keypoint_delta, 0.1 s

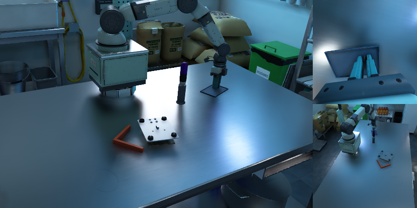R 378 734 1661, 0 100 0, 59 0 81, 15. Camera 749, 3 46 89, 100 -6 0

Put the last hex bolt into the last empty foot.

R500496500
